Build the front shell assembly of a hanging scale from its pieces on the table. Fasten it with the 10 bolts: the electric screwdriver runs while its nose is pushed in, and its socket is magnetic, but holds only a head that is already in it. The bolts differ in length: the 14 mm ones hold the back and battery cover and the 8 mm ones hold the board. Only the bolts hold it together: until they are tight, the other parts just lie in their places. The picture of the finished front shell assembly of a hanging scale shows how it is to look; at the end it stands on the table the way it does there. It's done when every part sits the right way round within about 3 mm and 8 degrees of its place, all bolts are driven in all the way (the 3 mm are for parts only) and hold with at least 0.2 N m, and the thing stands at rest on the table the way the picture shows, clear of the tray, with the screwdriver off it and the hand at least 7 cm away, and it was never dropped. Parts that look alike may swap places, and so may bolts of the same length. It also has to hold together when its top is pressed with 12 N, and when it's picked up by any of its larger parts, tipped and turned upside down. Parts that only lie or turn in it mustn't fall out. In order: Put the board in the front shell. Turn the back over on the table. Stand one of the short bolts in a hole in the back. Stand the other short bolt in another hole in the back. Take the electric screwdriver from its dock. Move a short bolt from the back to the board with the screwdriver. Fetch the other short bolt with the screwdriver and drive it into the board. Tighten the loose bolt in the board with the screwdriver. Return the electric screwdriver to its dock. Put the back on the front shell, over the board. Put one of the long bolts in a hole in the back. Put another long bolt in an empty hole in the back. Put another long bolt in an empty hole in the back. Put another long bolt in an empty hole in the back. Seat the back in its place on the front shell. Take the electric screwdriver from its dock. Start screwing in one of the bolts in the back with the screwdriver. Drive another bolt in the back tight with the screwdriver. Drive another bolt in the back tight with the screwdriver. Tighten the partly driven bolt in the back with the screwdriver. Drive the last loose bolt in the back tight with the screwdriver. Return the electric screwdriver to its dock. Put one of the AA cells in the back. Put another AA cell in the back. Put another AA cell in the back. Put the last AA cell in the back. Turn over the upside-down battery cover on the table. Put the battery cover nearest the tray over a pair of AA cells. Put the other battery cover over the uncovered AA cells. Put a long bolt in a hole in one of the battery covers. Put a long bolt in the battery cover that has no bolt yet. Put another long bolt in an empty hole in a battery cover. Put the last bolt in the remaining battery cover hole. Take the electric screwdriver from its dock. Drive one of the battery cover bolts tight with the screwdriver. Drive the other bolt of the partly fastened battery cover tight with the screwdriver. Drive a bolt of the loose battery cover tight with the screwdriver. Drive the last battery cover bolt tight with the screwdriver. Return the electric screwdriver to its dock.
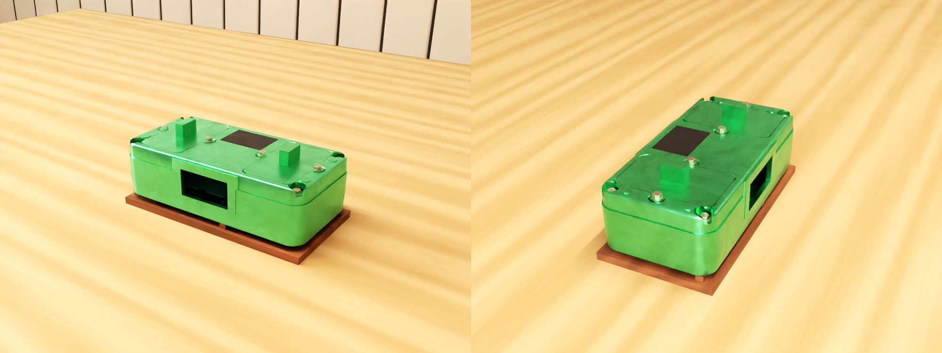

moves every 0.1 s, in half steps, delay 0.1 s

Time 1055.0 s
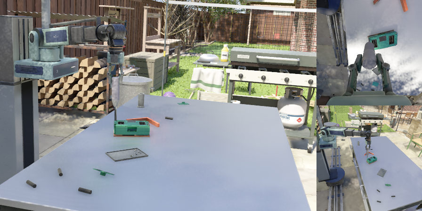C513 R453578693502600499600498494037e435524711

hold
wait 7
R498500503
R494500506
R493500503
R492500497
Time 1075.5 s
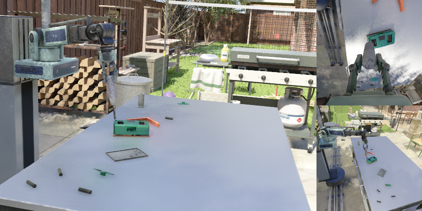C513 R447578698515598490599485495037e421525720

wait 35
R500492500
R500484500
R503472499
R507460500
R524454500502500501500
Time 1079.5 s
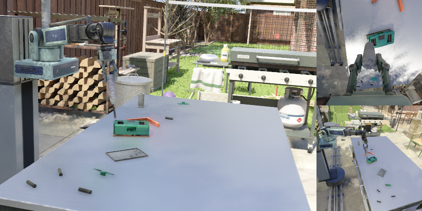C513 R447576697515598490599484495037e421523720

R544458499502500504500
R571466495504500508500
R597476493506498509500
R617482492508498510500
R628488492508498510500
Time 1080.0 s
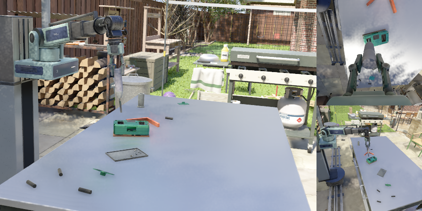C513 R457568697511599493599488495037e433516717

R628492492508500510500
R624498495506500509500
R608506493504500508500
R588514494504500508500
R560524497
